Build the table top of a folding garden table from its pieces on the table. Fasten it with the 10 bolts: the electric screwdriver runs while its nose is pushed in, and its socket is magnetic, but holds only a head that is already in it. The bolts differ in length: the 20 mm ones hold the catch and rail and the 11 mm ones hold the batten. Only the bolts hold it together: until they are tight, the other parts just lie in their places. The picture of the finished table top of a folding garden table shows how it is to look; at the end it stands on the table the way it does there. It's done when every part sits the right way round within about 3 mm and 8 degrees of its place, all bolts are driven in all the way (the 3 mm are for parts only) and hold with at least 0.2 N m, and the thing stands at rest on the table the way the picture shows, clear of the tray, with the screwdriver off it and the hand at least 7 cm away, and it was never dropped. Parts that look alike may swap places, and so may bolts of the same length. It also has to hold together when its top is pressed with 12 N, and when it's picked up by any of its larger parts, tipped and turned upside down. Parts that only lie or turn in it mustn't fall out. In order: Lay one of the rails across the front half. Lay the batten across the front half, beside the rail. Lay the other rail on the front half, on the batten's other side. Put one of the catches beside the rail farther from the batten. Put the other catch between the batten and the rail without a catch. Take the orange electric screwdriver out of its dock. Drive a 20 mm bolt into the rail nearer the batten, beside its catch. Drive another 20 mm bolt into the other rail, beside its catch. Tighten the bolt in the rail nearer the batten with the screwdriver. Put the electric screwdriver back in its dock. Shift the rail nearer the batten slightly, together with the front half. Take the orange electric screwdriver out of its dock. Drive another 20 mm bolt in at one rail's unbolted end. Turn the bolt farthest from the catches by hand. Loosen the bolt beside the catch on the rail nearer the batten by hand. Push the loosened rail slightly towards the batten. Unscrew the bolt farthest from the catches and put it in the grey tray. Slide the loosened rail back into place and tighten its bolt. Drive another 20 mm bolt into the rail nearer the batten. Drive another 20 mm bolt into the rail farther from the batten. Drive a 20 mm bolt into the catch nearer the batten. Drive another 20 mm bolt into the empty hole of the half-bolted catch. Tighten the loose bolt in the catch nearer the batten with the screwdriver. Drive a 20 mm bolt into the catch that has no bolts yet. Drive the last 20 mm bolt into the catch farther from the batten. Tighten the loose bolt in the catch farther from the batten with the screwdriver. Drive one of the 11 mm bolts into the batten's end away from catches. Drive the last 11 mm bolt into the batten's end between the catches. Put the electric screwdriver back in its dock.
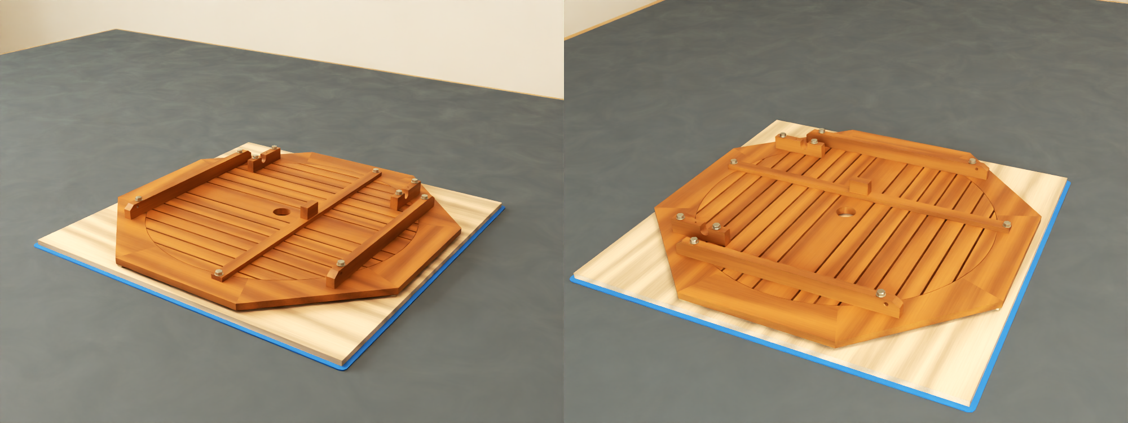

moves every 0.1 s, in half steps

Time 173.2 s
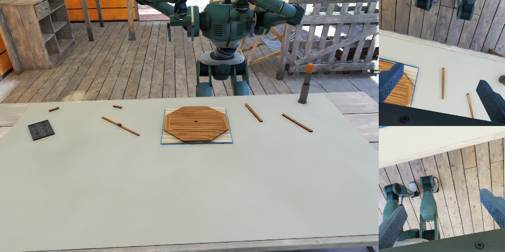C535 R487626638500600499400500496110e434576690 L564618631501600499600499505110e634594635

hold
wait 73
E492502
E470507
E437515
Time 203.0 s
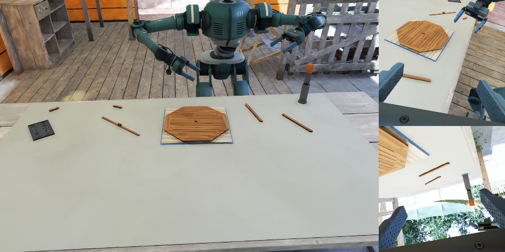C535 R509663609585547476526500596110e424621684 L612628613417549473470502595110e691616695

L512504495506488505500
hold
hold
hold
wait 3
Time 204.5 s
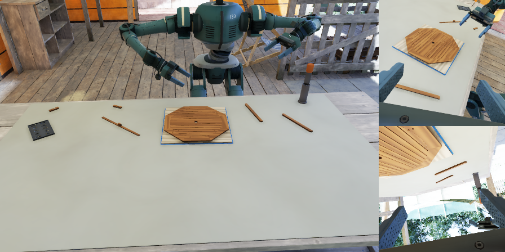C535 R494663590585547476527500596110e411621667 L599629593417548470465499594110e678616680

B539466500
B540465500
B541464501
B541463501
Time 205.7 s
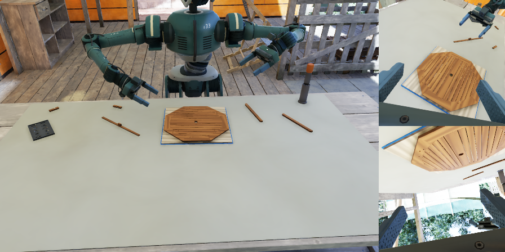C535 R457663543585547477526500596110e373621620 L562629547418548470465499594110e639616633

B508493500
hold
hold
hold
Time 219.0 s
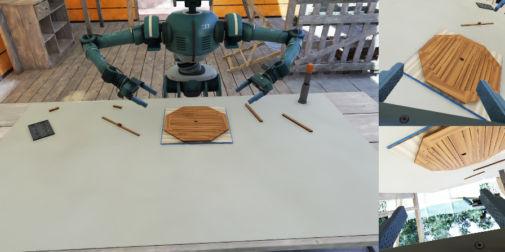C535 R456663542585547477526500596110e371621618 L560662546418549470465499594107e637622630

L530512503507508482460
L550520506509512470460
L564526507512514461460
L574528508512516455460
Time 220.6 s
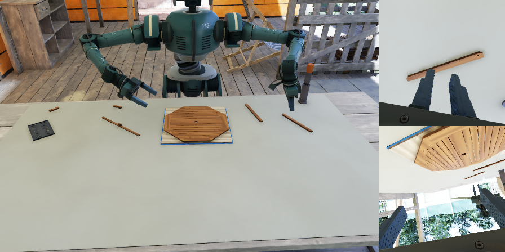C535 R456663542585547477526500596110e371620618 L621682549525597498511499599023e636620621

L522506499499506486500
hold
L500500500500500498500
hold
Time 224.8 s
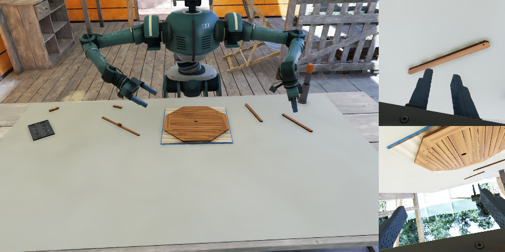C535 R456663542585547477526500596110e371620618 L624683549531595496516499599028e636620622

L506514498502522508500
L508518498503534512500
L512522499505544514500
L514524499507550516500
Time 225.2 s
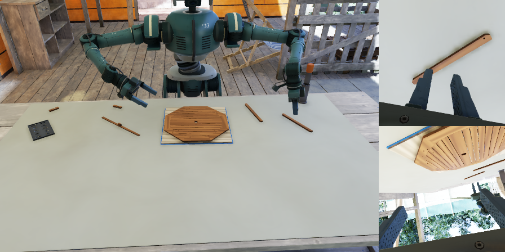C535 R456663542585547477526500596110e371620618 L626687549522597492539499592028e636620625

L512524497509552516500
L512526497511552515500
L512526499511552513500
L510526500511548511500
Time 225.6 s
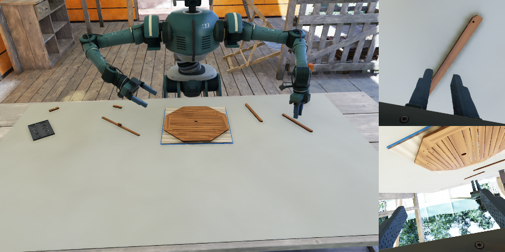C535 R456663542585547477526500596110e371620618 L629692549508600494571499570028e636621625

L506526502510538508500
L502528502508530506500
L502528500504518504500
L502526500502510502500
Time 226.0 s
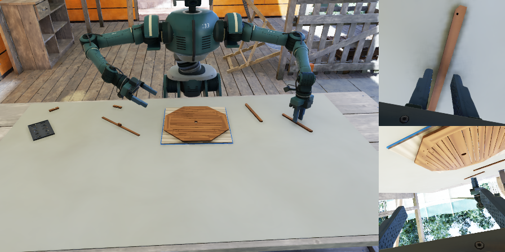C535 R456663542585547477526500596110e371620618 L630698550501600499585500552028e635623622

L502520500
L502514500
L500508500
L500502500500500500471
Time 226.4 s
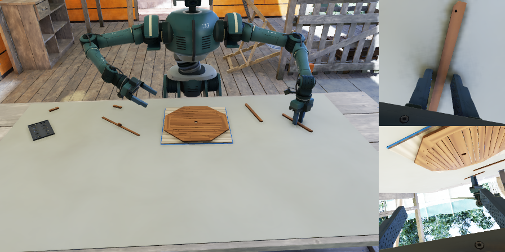C535 R456663542585547477526500596110e371620618 L630702550501600499586500551028e635624621

hold
hold
hold
hold
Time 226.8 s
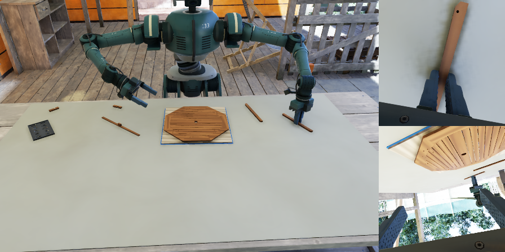C535 R456663542585547477526500596110e371620618 L630701550501600499586500551012e635624621

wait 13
L500498500
L498490500
L494478500
L484462499498502504500
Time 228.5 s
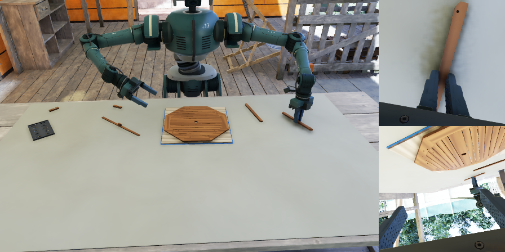C535 R456663542585547477526500596110e371620618 L629698550501600499586500551012e635624621

L468454498498504508500
L446452493496508510500
R502500500500498502460 L428456490493510512500
R508500502498492506460 L414464492493510516500e502488500
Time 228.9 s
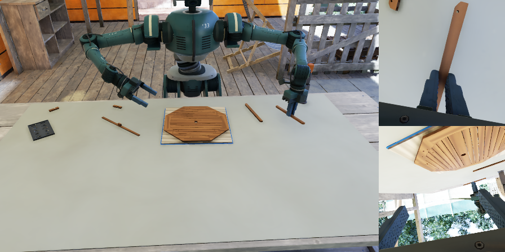C535 R456663542585548478525501597101e371621617 L616688548493600495589509545012e636621623

R520498505495482512460 L408472494493510518500
R532496506491470518460 L404478489493510518500
R540492506487460523460 L402482489493512518500
R546492506483454527460 L400484491493512518500
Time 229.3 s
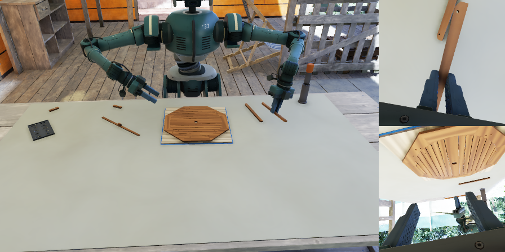C535 R463662544580559494500511599065e374623609 L595683546479597491590523537012e635621621

R548490506477450525460 L400486493493510518500
R548488504473450521465 L400484493493510518500
R546488502471450517500 L398482491495510518500
R546488502469452513500 L396482491495512518500e486506461
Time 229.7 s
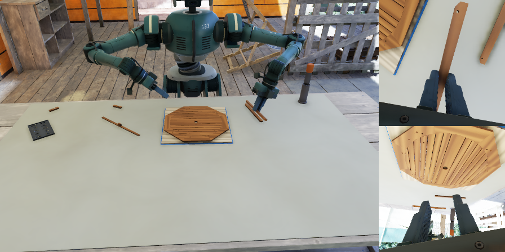C535 R473660544570571509461528588029e382625594 L573679545466593489589536529012e633623615

R544490502468452506500e534498450 L394482491495512518500
R542488502468450500500 L394480491495512518500
R542488500468450496500 L394482491495512520500
R546490500468450492500 L394484491495512520500
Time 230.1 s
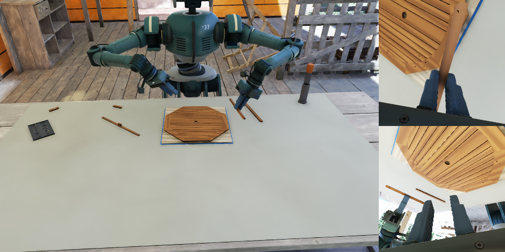C535 R483657544565574516433546558026e389625584 L550675543453587489585549519012e629626605

R546492502469450488500 L394484493495510520500
R548494508471450485500 L394482493497510518500
R546498510473450483500 L396480495497512518500e460512450
R541506512477452481500 L400480495497512520500
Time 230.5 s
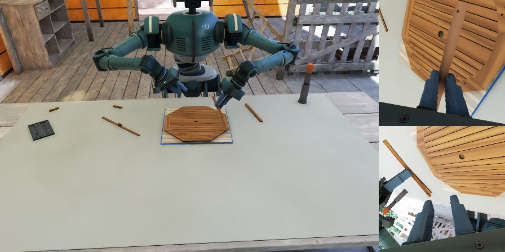C535 R493656546565571526424563518026e397628577 L528671542440580492579560511012e620629593

R537512512481458481500 L404480495497510518500
R531516514487470485500 L410482498499510516500
R523514511492482492500 L424482498499508514500
R514512507496492496500 L448488499498506510500
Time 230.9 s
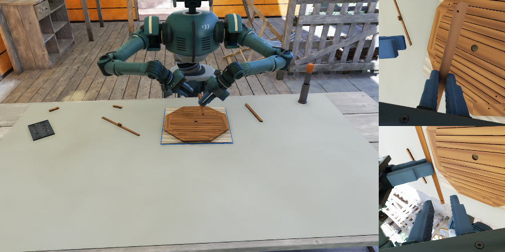C535 R499660548566567533429570497026e403633574 L510667541431573496572569505012e611633585

R508508504 L470494499498502506500
L488498499500500504500
hold
hold
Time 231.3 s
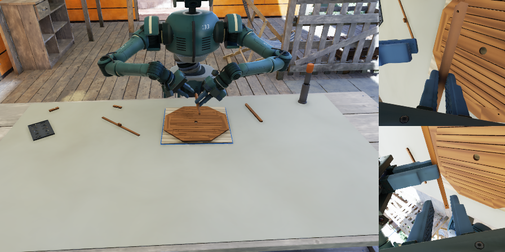C535 R500660549566567533429571497026e404634574 L507667541430571496571570504012e609634583

hold
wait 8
R500502500
R504506502
R508510504502500500500
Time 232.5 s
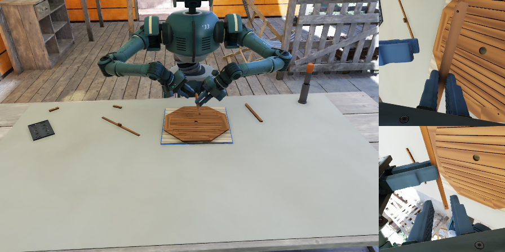C535 R500661549566567533429571497026e404634574 L507667541430571496571570504012e609634583

R514518507
R520524509
R521526513
R519522513
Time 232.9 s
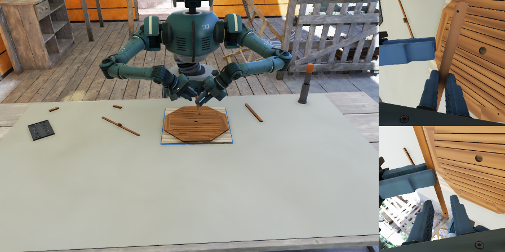C535 R504666551566567534429571498026e406636573 L507667541430571496571570504012e609634583

R518518509
R516514507
R510510504
R506506504
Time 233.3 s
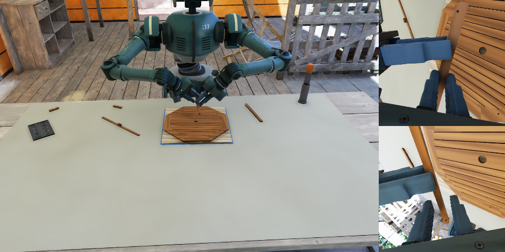C535 R507669552566567534429571498026e407638573 L507667541430571496571570504012e609634583

hold
hold
R500500500500500502474
hold
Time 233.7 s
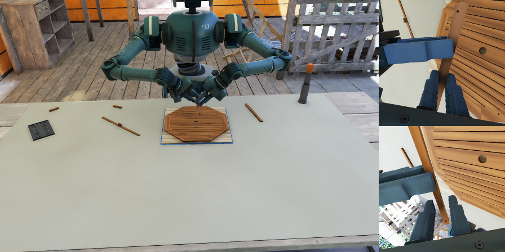C535 R507669553566568534429570498017e407638573 L507667541430571496571570504012e609634583

hold
hold
hold
hold
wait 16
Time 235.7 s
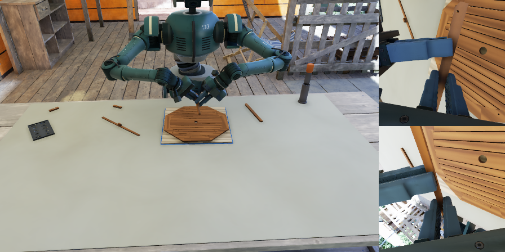C535 R507669553566568534429570497006e408638573 L507667541430571496571570504012e609634583

L502498500500502500516
hold
hold
hold
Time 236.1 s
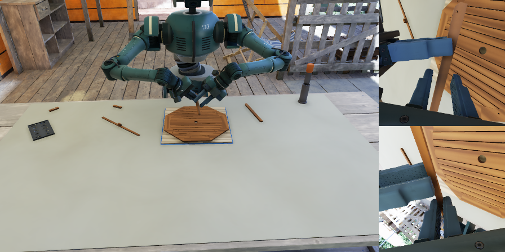C535 R507669553565568534429570498006e408638573 L507667541430571496571570504028e609634583

hold
L506496500
L514488501
L526476501500496498500
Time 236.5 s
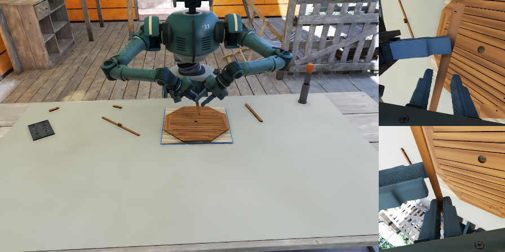C535 R507669552565568534429570498006e408638573 L510665541430571496571570504028e610633584

L540468500500494496500
L556468497500488490500
L570474495503480484500e537460528
L582484492505472480500
